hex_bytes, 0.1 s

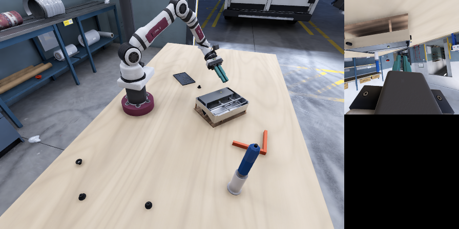R 278 465 804, 40 44 -80, 92 -20 35, 6. Camera 591, 0 66 75, 100 0 0

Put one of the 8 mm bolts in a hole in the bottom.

7B68208787807C1749F03
